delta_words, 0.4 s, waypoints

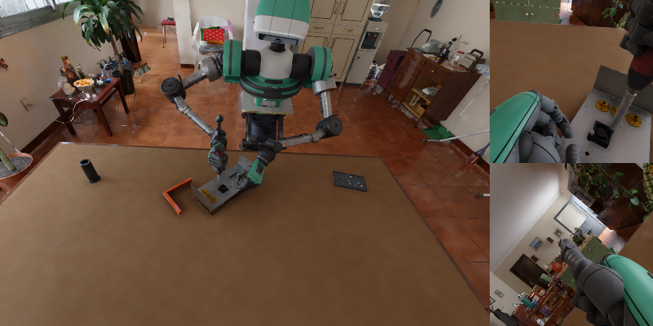R -9 532 573, 72 -7 -69, -69 -13 -71, 0, tips 66 94 80, 22 37 69, 5 32 58, -11 30 55, -28 36 68. L 12 699 631, -70 71 0, -1 0 100, 1, tips 18 -35 106, 18 -59 108, 6 -43 74, -10 -40 66, -22 -39 60. Base. Camera 1515, 5 68 74, 100 -7 0

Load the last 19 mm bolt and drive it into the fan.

R left 1 down 3 tipaway 0t498501500i500501496m500503499r500502497l500501497 L right 0 open 1t500500500i500500500m500500500r500500500l500500500 B500500500
